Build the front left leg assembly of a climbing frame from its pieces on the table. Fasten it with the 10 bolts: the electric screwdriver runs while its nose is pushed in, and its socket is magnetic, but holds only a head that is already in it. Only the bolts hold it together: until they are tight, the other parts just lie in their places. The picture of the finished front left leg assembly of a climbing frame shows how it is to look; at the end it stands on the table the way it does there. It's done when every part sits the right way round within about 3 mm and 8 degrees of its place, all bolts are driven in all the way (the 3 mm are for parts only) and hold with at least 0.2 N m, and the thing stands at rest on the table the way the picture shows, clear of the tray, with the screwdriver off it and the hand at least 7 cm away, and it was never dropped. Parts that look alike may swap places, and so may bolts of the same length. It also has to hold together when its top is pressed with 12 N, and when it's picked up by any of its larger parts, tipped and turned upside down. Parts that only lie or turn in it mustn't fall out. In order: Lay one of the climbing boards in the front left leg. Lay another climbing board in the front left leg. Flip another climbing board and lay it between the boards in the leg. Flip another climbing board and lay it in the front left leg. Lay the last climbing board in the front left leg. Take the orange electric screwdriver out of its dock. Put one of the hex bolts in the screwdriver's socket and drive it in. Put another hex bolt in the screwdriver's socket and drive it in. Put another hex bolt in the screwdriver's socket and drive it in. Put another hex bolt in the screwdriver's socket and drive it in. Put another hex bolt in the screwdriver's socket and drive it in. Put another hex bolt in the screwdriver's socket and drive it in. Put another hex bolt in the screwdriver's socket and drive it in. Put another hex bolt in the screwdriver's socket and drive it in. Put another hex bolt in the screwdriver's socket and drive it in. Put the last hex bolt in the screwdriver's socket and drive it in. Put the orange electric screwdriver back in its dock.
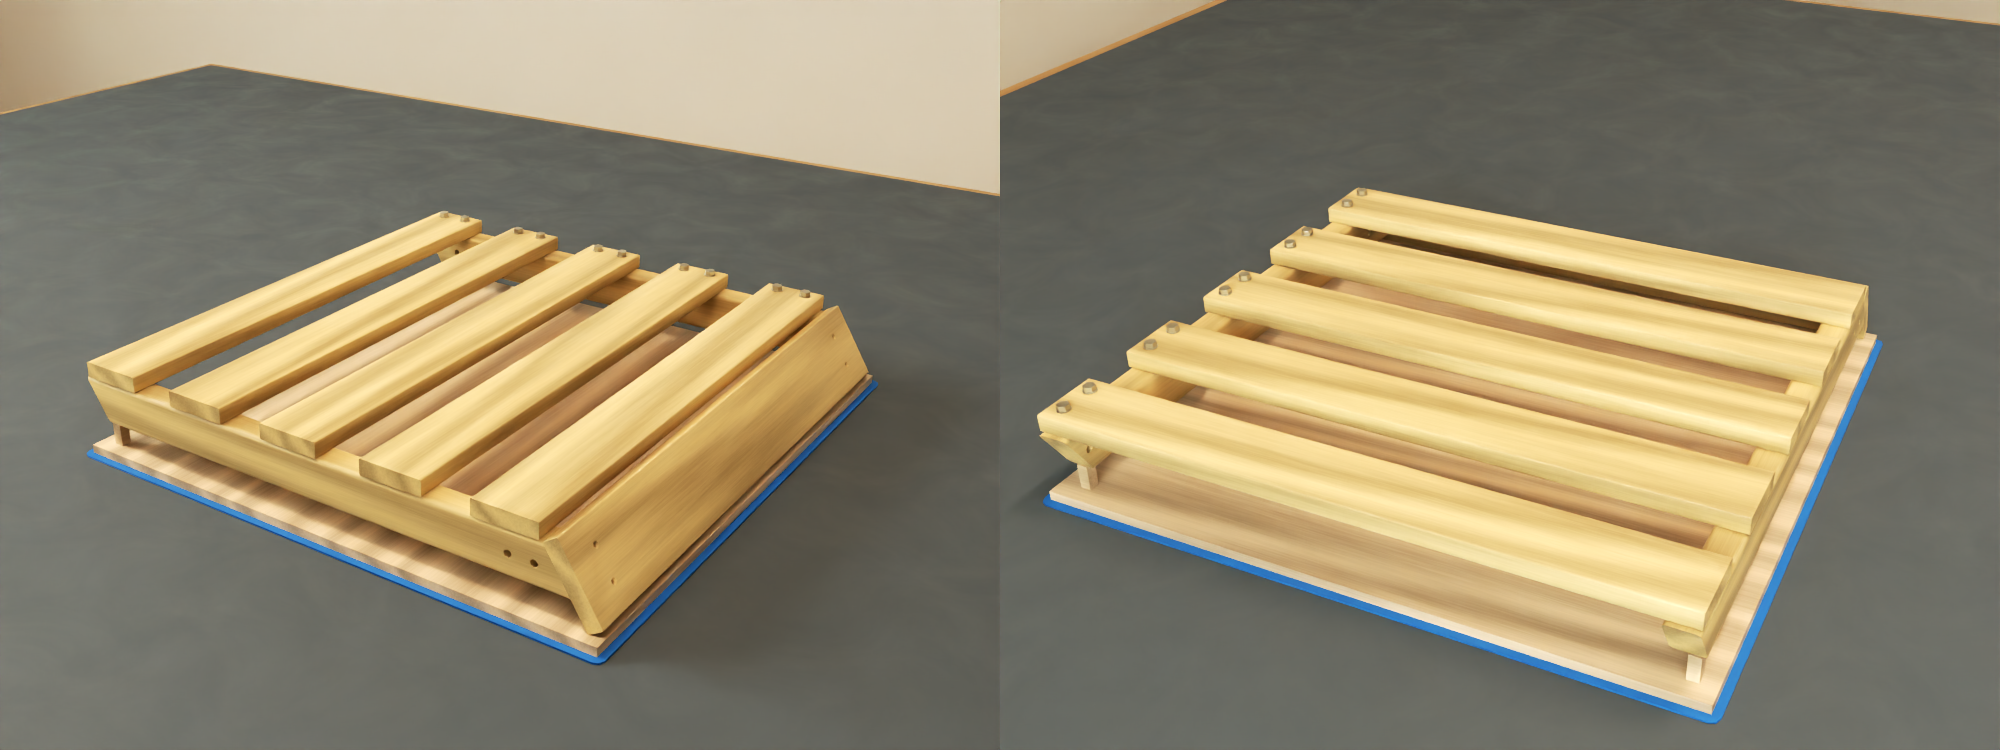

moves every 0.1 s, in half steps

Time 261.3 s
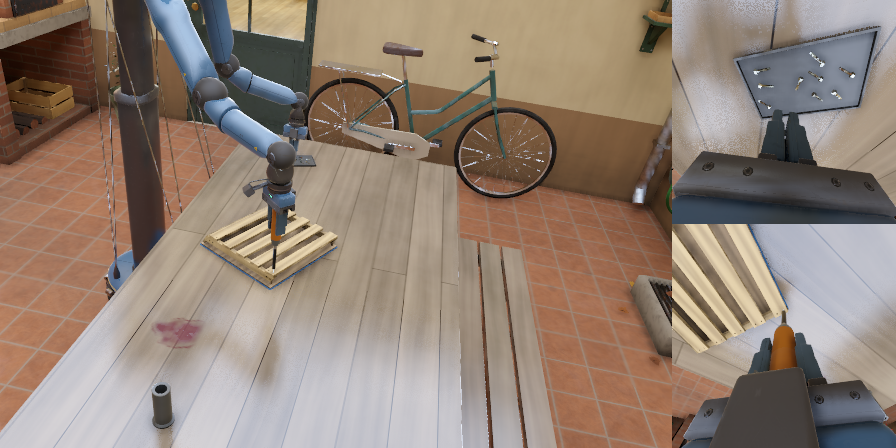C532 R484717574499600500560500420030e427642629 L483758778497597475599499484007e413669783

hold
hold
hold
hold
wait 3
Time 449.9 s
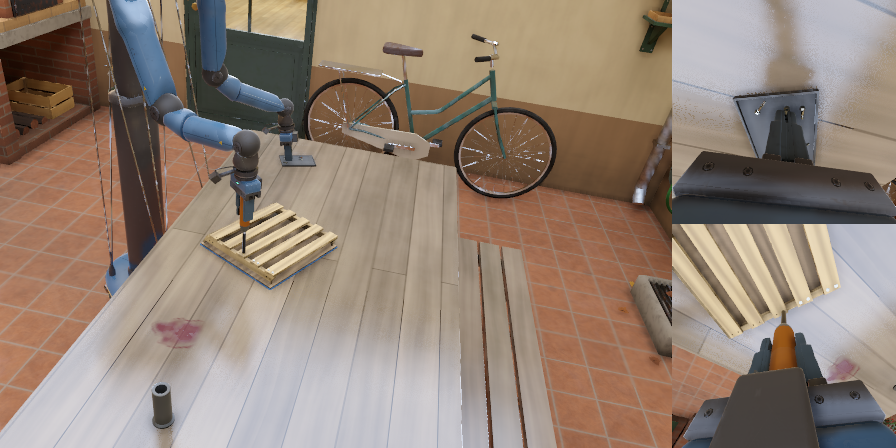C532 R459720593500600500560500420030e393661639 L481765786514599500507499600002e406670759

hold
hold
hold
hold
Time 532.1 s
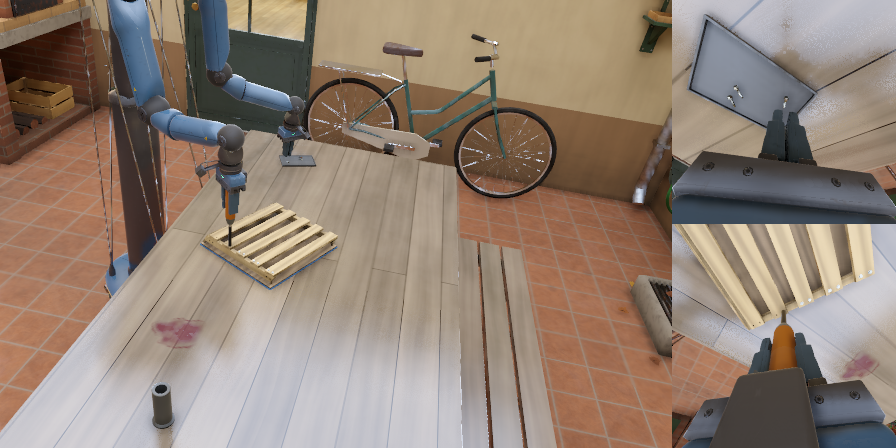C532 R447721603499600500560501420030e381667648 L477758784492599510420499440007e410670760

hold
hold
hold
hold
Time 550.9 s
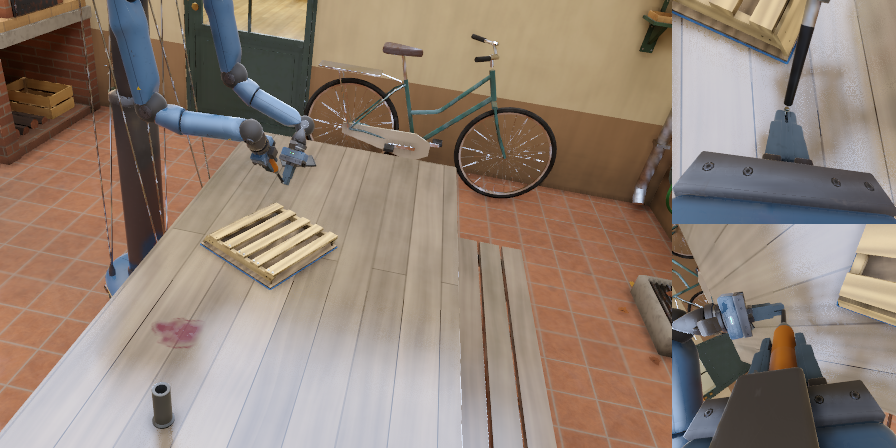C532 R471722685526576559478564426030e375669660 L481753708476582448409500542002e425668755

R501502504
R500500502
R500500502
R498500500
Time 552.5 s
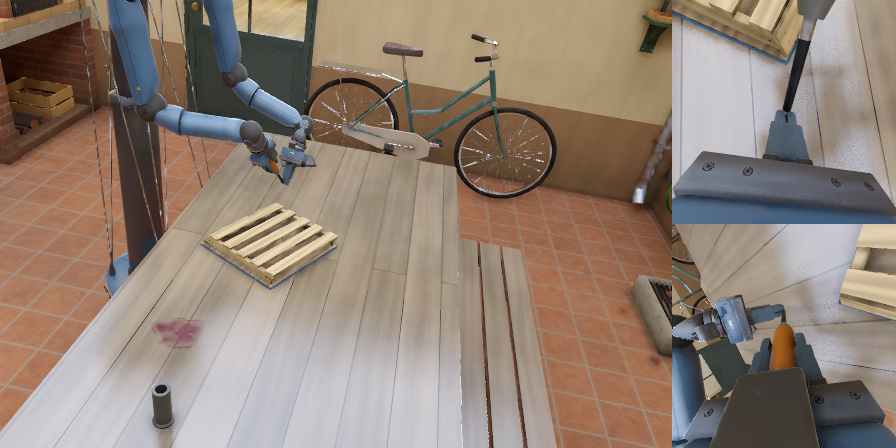C532 R471724686527576559474565429030e375669660 L481753708476582448409500542002e424668755

R500498500492480485500
R500498500497494495500
R498498500501508504500
hold
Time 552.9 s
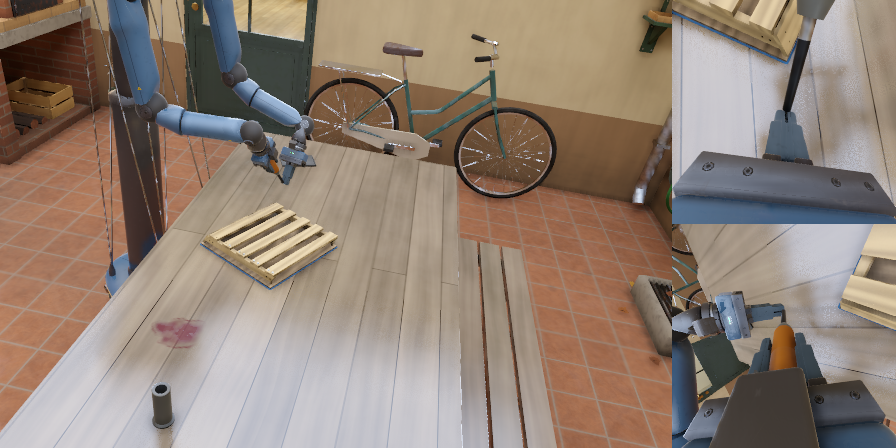C532 R471724686526576559481564426030e375669660 L481753708476582448409500542002e424668755

R500498500500504502500
hold
hold
hold
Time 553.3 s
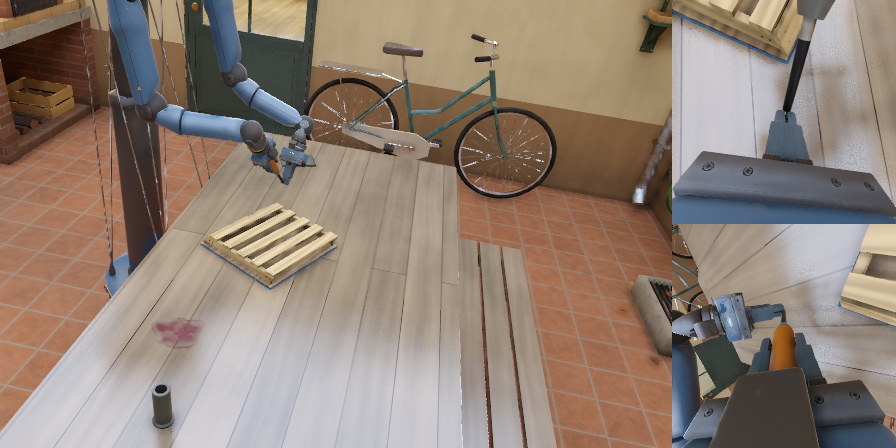C532 R471724686526576559478564426030e375669660 L481753708476582448409500542002e424668755

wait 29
L500500500500500500515
L500500500500500500507
hold
hold
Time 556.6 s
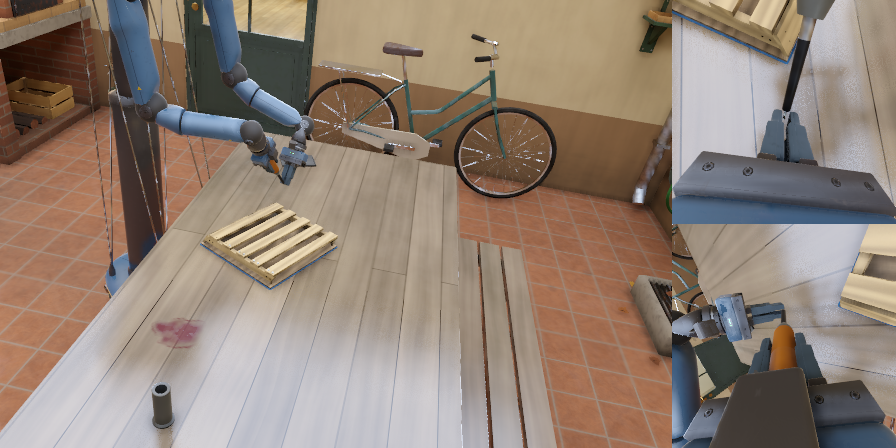C532 R471724686527576559478564426030e375669660 L481753708476582448409500542009e424668755

hold
hold
hold
L503496514504498501500
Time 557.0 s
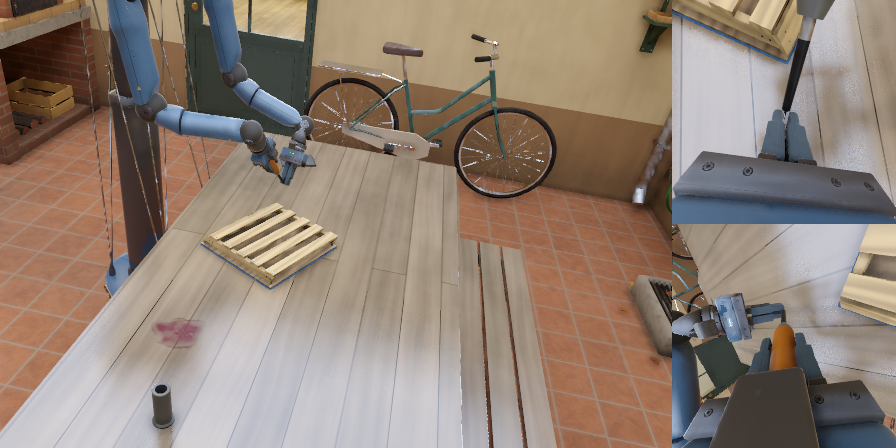C532 R471724686527576559478564426030e375669660 L481753708476582448409500542007e424668755

L509492531511494504500
R496488491500498500500 L513500556522486505500
R493474479500498498500 L515512581535478508500
R494462458492492494500 L516516595542474511500
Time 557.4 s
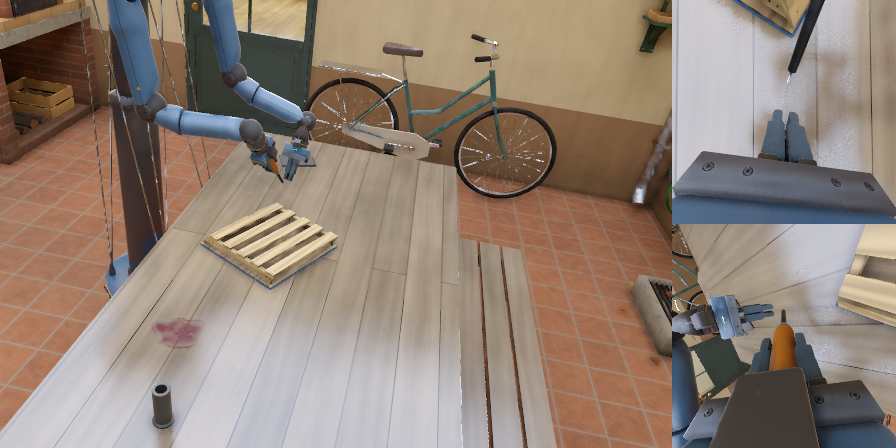C532 R470721684527576559479564426030e374669660 L483753720477588459406490532007e424668756

R495456435483482488500 L518514601545470508500
R496452421478478485500 L514512603547468505500
R494454413475476483500 L512508604547468505500
R490458408472474486500 L513506606544468504500
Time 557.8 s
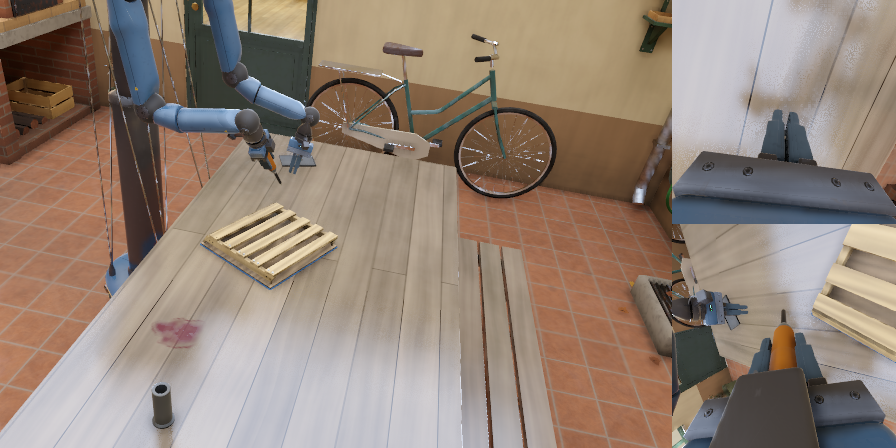C532 R469713670527581552495555417030e375669658 L486756740478596482402479508007e425668758

R486462407471474488500 L513506606542468502500
R480476408469474491500 L513504606539470501500
R477496411468474495500 L515500605539472501500
R475508411469474499500 L511498606539472499500
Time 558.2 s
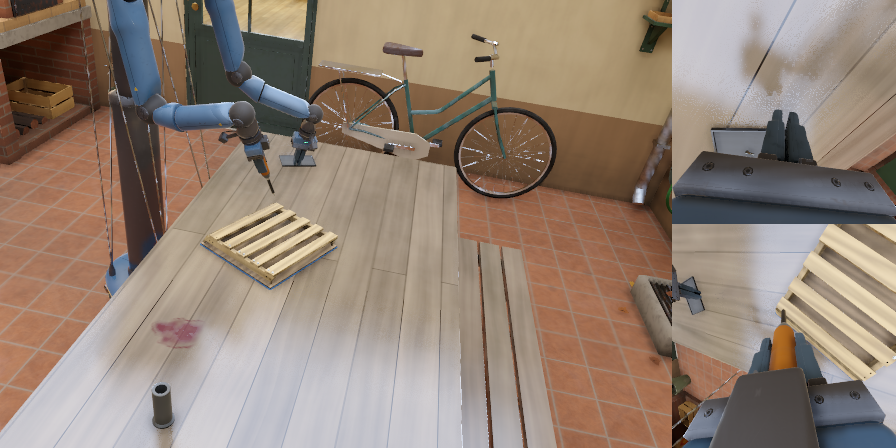C532 R465707648524590536518532407030e377669655 L489756766477597508405480475007e429667759

R471512412469472501500 L510494604539472499500
R465510412470472503500 L506490601539474499500
R460506411471472507500 L503484600538476497500
R456502412471470509500 L498490587532480496500
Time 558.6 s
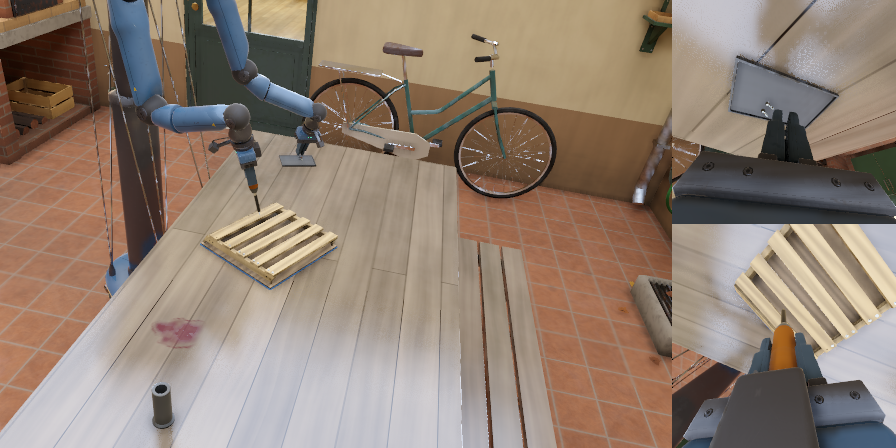C532 R458709628516597519537512408030e378668653 L490754788474592530413491452007e434666762

R451502413472470513500 L498498568526484498500
R448500420477472514500 L498508546518490500500
R452502427481474515500 L500518525510494500500
R460506444487480513500 L500516510
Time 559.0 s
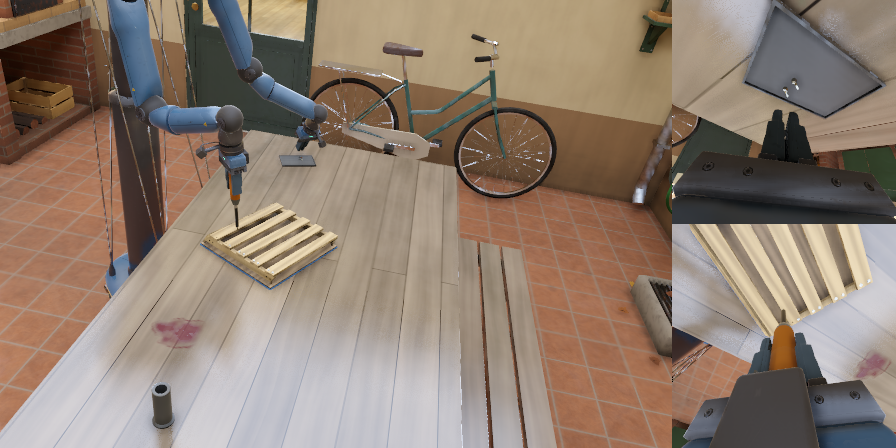C532 R447710611504600504555501417030e378668650 L490756799472587540417499444007e439664764

R473512463492486508500 L500508502
R486510483495492503500
hold
hold
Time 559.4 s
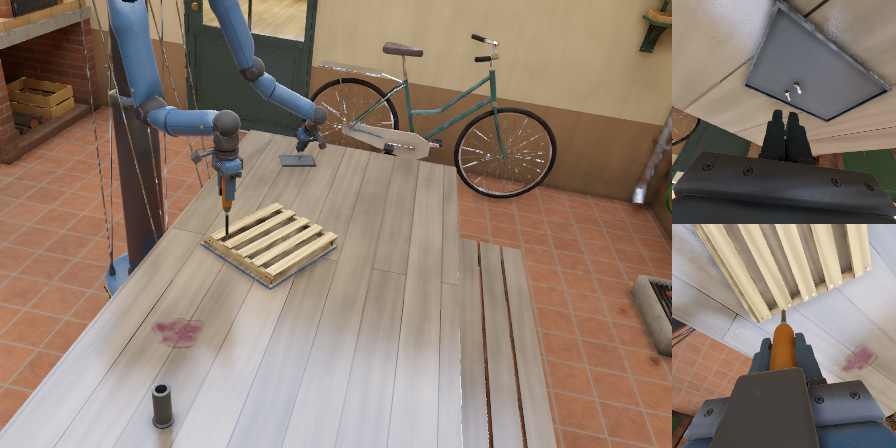C532 R443712606500600500560500420030e378668650 L490757799472587540417499444007e440664764

L498500500
hold
hold
hold
hold
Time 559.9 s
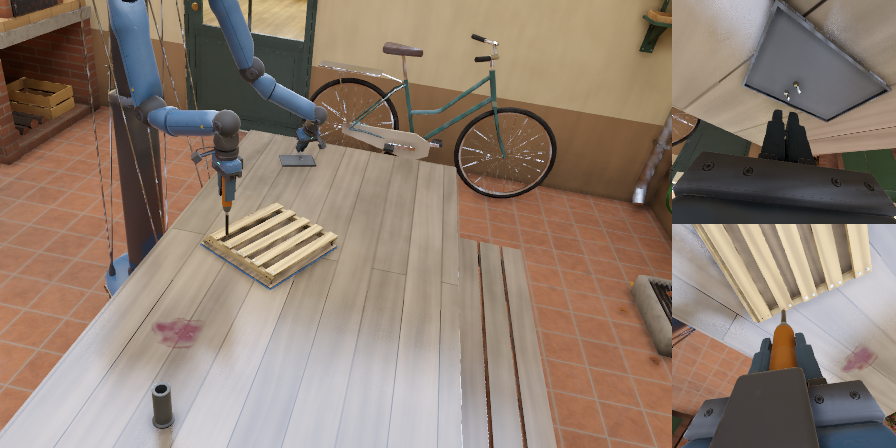C532 R443712606500600500560500420030e378668650 L489757799472587540417499444007e439664764

hold
hold
hold
hold
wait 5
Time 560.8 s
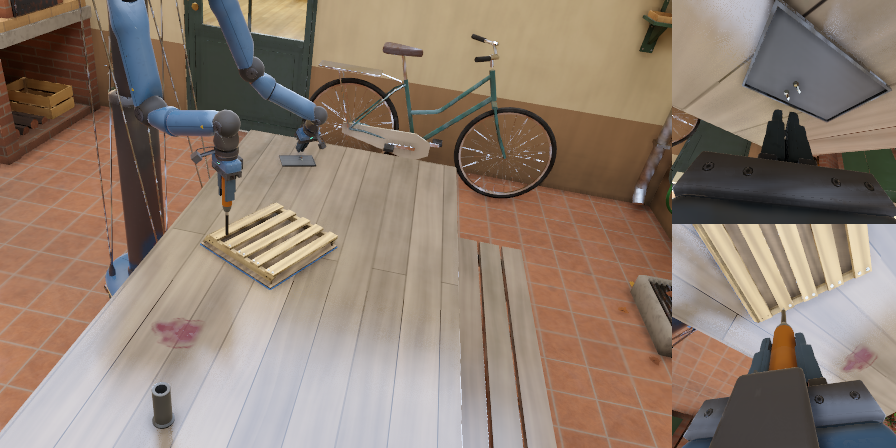C532 R443712606500600500560500420030e378668650 L489757799472587540417499444007e439664764

hold
hold
hold
hold
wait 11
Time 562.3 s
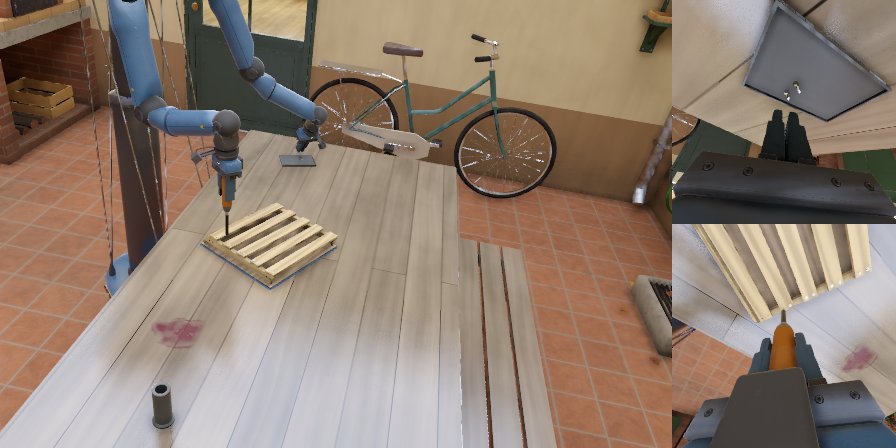C532 R443712606500600500560500420030e378668650 L489757799472587540417499444007e439664764

hold
R498500500 L500502500
R495508497 L500512500
R495514497 L500522502
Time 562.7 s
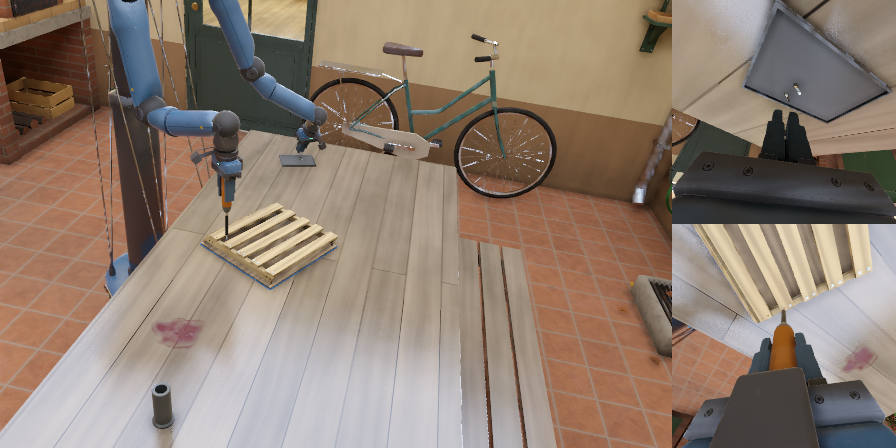C532 R443713606500600500561500420030e378668650 L490758799472587540417499444007e441663764

R498514499 L500526502
R500508500 L500524502
R500502500 L500516500
R500500500 L500508500
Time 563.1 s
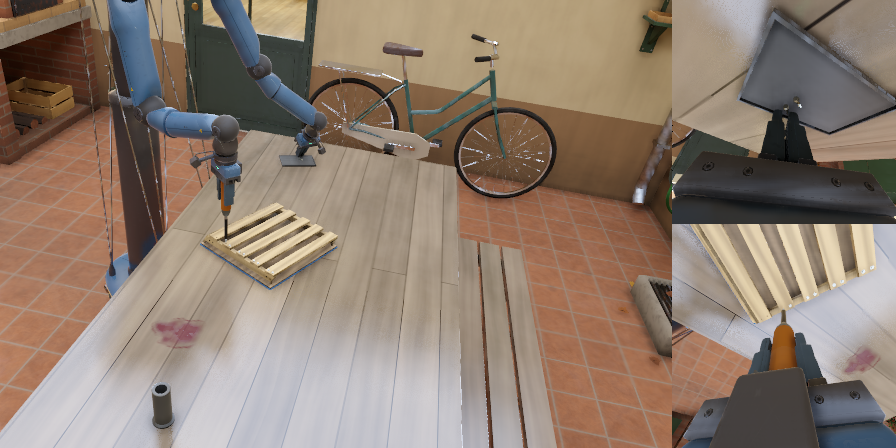C532 R443716605500600500560500420030e377668650 L490763799472587540417499444007e446661765

L500504500
R498500500 L498504500
R500500500 L500502500
hold
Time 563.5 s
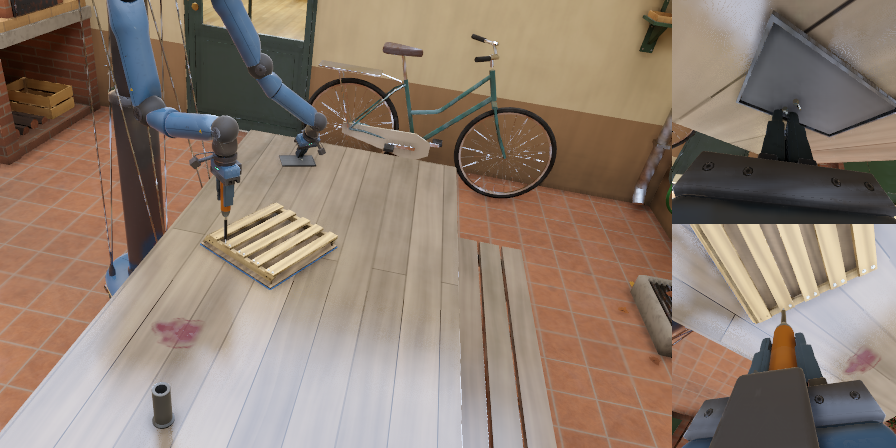C532 R443717605500600500560500420030e377668650 L490764799472587540417499444007e447660765

hold
R500500502
R500502500
R500502500
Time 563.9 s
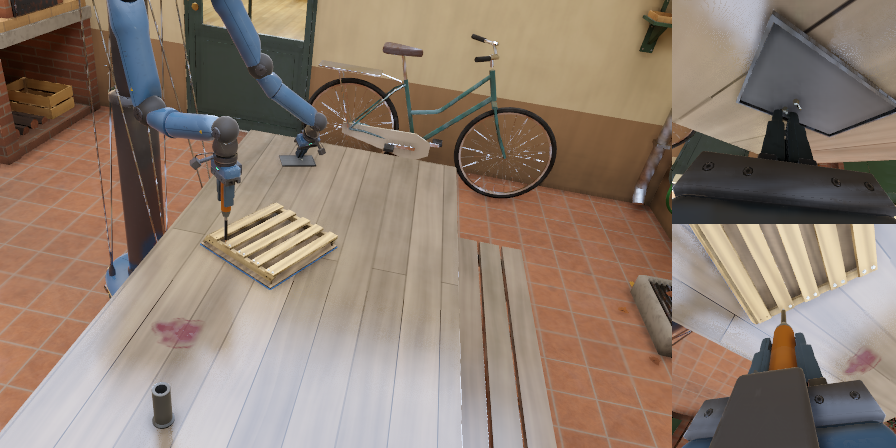C532 R443717605500600500561500420030e377668650 L490764799472587540417499444007e447660765

hold
R500498502
hold
hold
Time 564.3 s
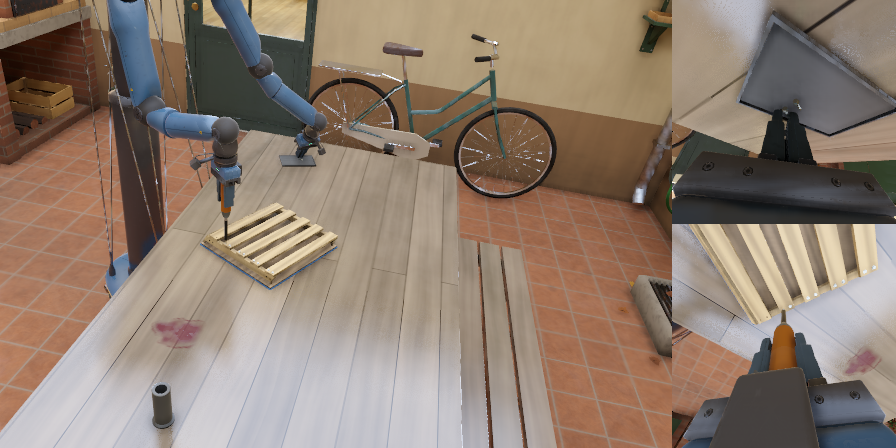C532 R443717605500600500560500420030e377668650 L490764799472587540417499444007e447660765

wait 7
R500498500 L500502500500500500493
R500500500
R500502500
R500504500
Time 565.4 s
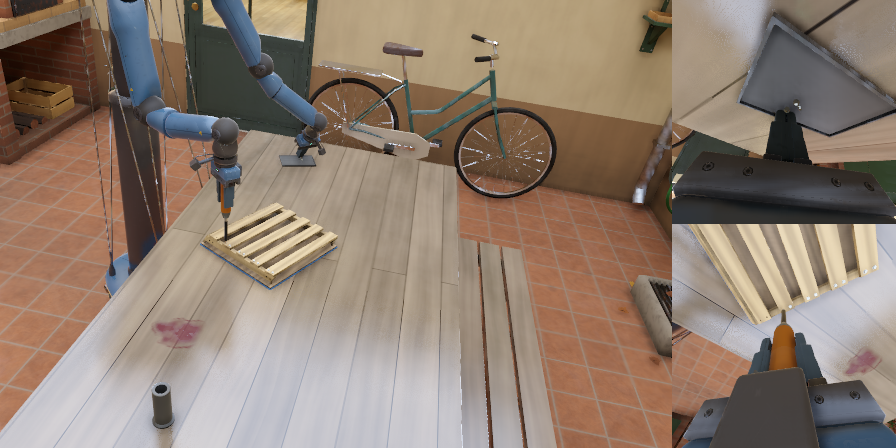C532 R443718605500600500560500420030e377668650 L490764799472587540417499444001e448660765

hold
R500500500
R500500500
hold
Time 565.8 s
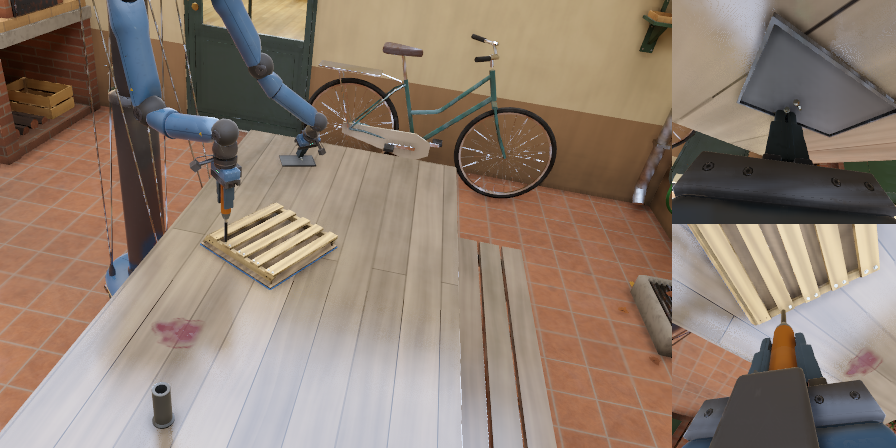C532 R443719605500600501560500420030e377668650 L490764799472587540417499444002e448660765

R500500500
R500500502499500502500
R500500502
R500502500
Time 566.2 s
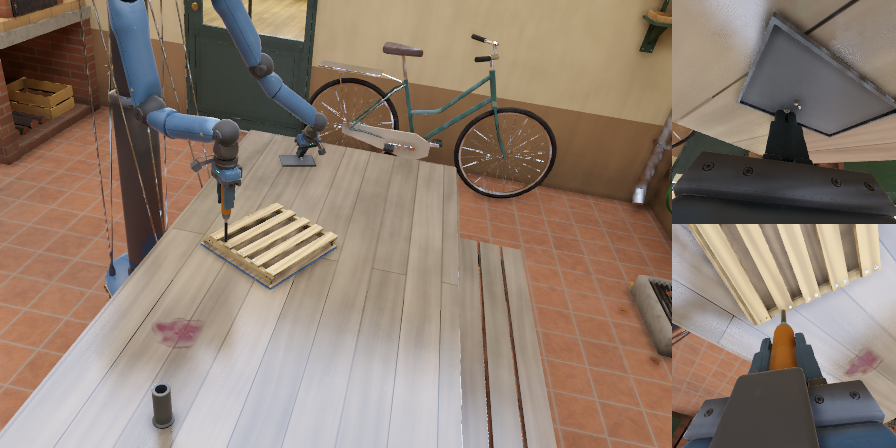C532 R443719605499600500561500420030e377668650 L490764799472587540417499444002e448660765

R498506500
R498508500
R498512500
hold
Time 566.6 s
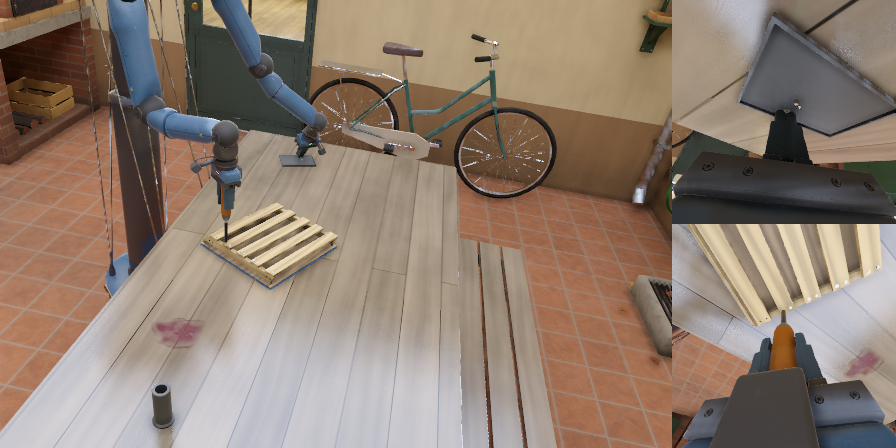C532 R443720605500600500560500420030e377668650 L490764799472587540417499444002e448660765

R500510500
hold
hold
hold
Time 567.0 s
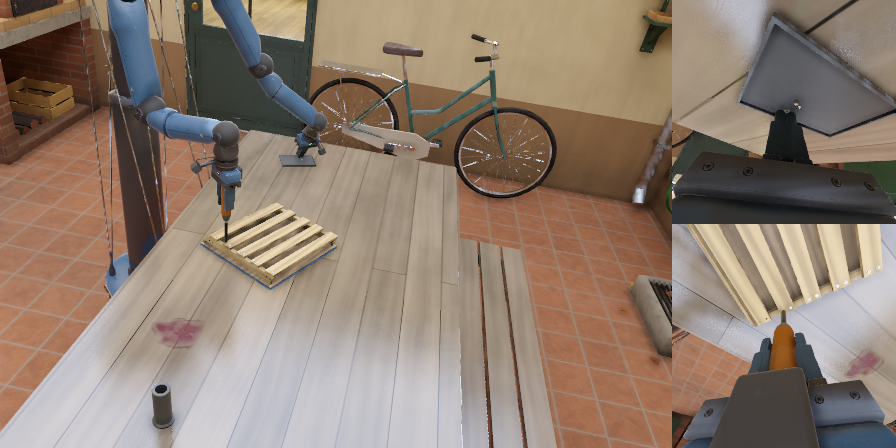C532 R443720605499600500560501420030e378668650 L490764799472587540417499444002e448660765

hold
hold
hold
hold
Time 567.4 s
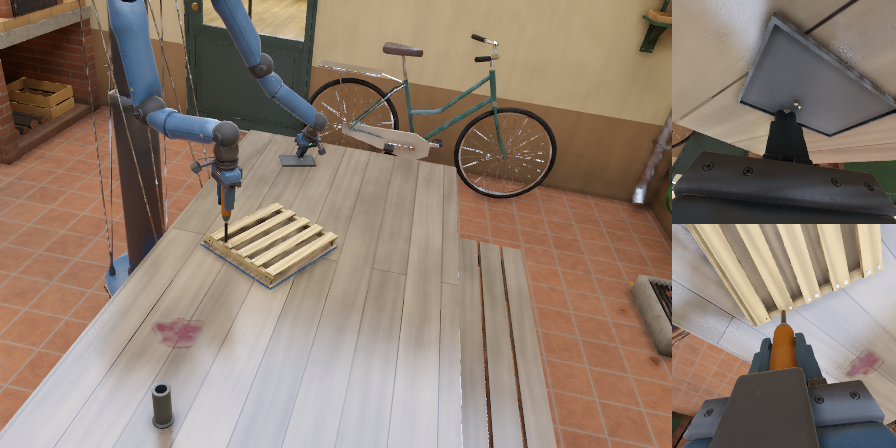C532 R443720605499600500561501420030e378668650 L490764799472587540417499444002e448660765

hold
hold
hold
hold
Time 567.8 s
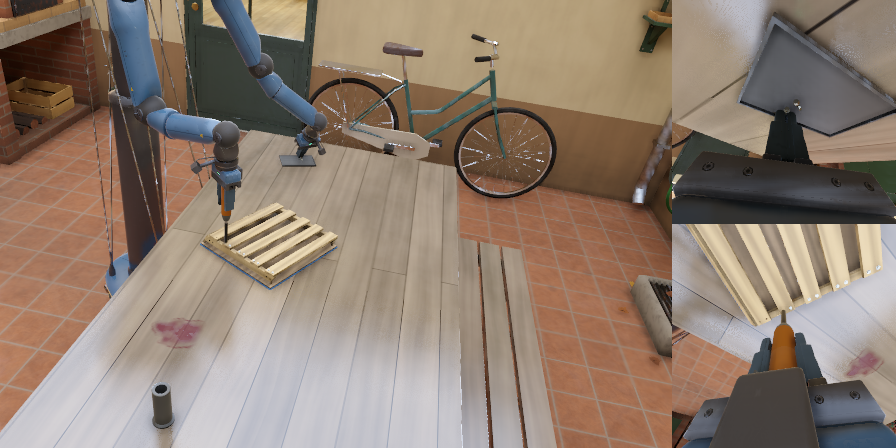C532 R443720605499600500561501420030e378668650 L490764799472587540417499444002e448660765

hold
R498508500 L498488500
R498510500 L500468502
L503454493498502499500
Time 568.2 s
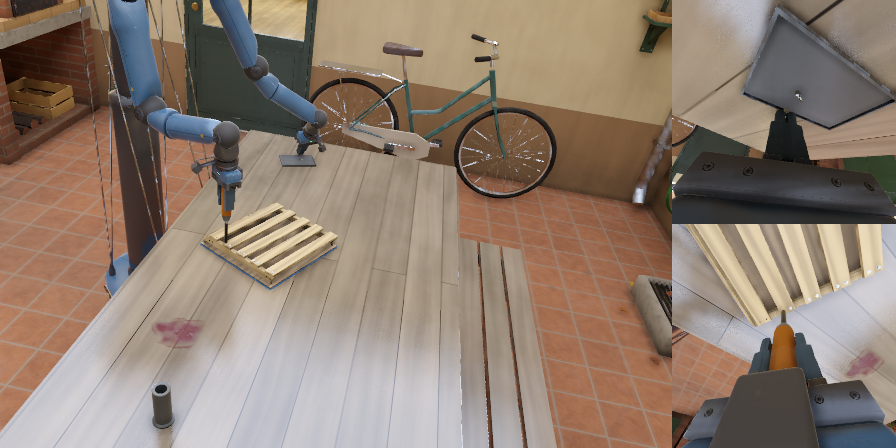C532 R443721605499600500561501420030e378668650 L490759799472587540417499444002e443662765

R498510500 L502452483496506499500
R498512499 L506470457490514500500
L514492429484520500500
L518506409479526499500
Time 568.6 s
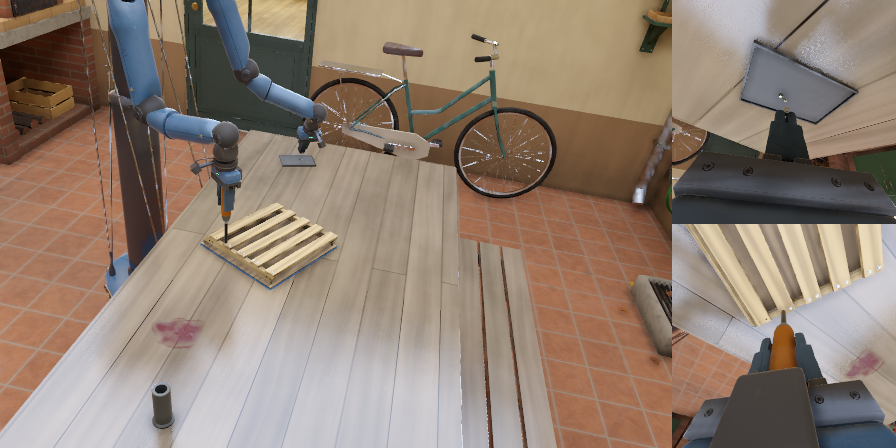C532 R443721605500600500561500420030e377668650 L492755788477591534411495455002e435666762

R498510500 L515510400477530497500
L512508396474530496500
L508504395473530498500
L502502395473532498500
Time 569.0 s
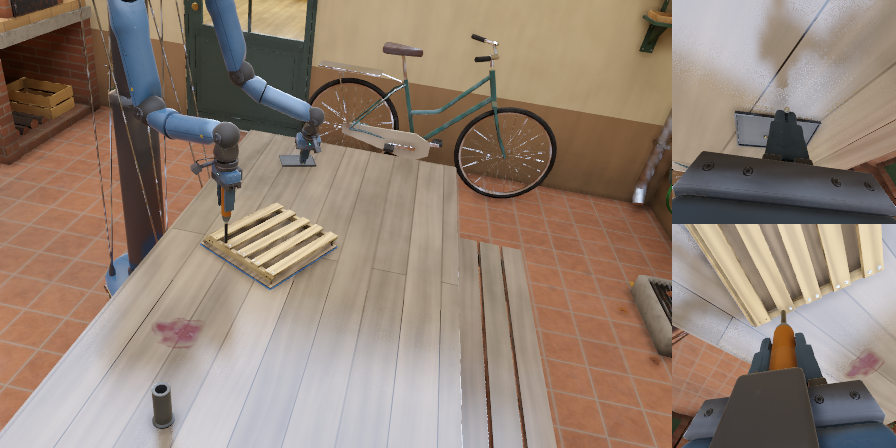C532 R443721605499600500561500420030e377668650 L495756765486597521403491478002e431667758

L498502396475532498500
L492500397475532498500
L490498398473532498500
L484496397473532498500
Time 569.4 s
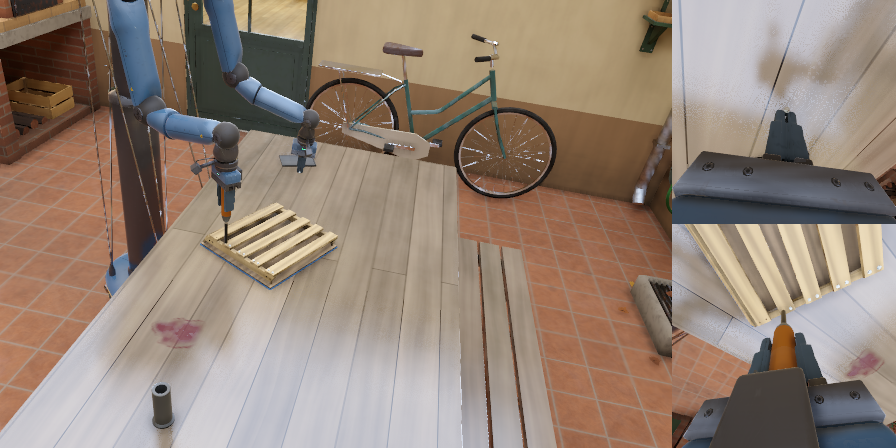C532 R443721605500600500561500420030e377668650 L493756743491599506401491504002e426668755

L477492396475532498500
L472488400475532498500
L468488401473532500500
L466486407475530500500
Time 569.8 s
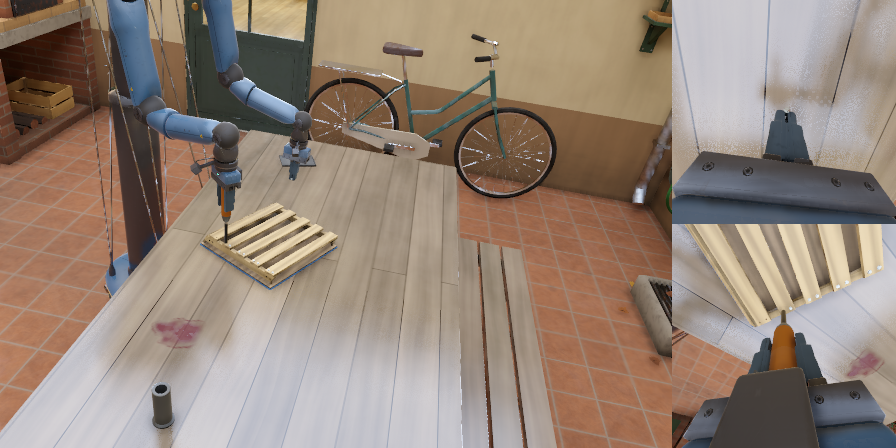C532 R443721605500600500561500420030e377668650 L487754721492599489404495529002e421669754

L467486420479526499500
L472488441484520500500
L480492460488514501500
L489496478492508500500
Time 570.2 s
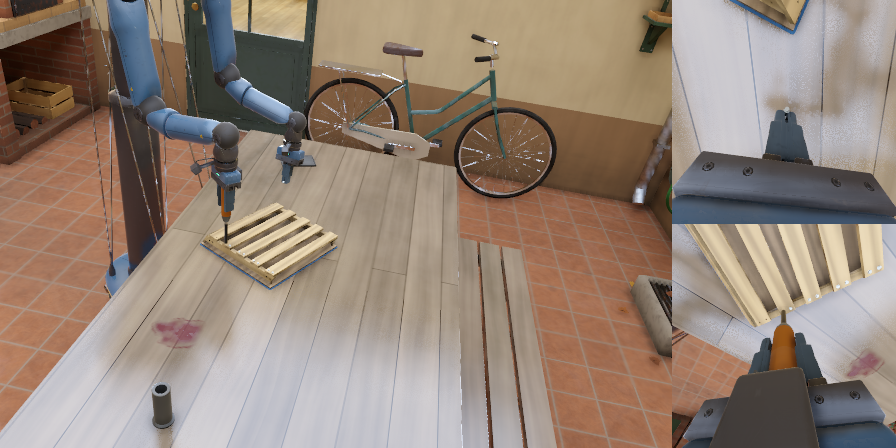C532 R443721605500600500561500420030e377668650 L482752710490598481409499541002e418669754

hold
hold
hold
hold
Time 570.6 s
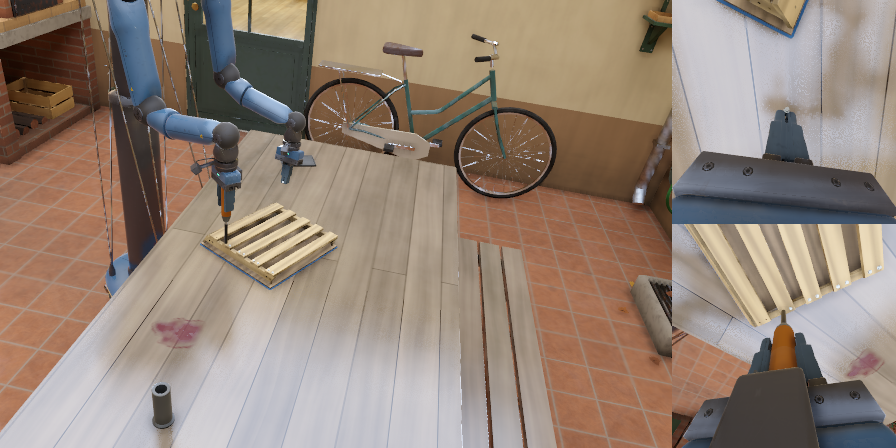C532 R443721605500600500561500420030e377668650 L481752709490597479409500542002e418669754

hold
hold
hold
hold
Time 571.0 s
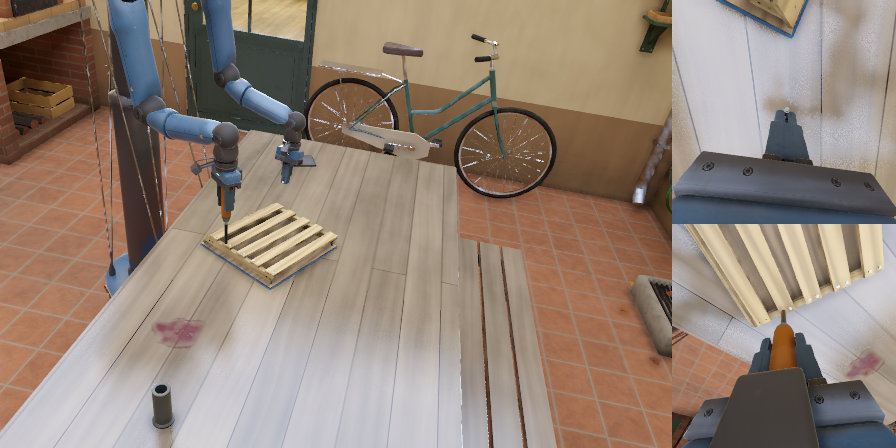C532 R443721605500600500561500420030e377668650 L481752709490597479409500542002e418669754

hold
hold
R498508500500502500500
hold
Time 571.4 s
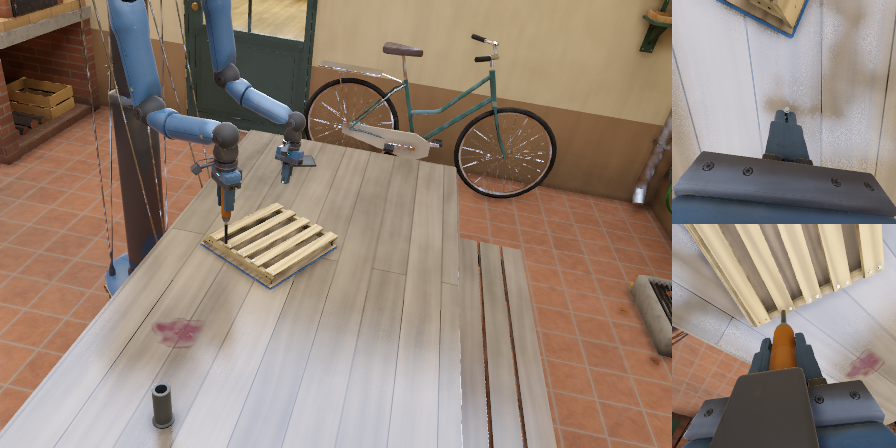C532 R443721605500600500560500420030e377668650 L481752709490597479409500542002e418669754

hold
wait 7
R498504500
R498500499
R498496499
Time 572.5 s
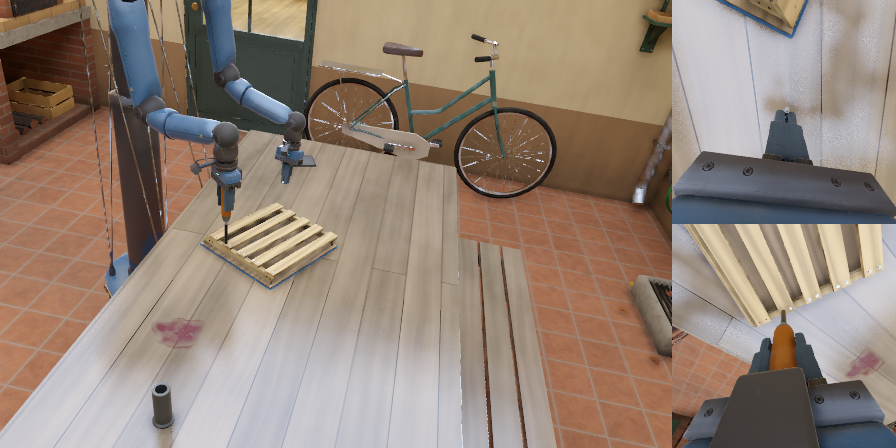C532 R443721605500600500560500420030e377668650 L481752709490597479409500542002e418669754

R498492500
R498482500
R500466500
R500460500
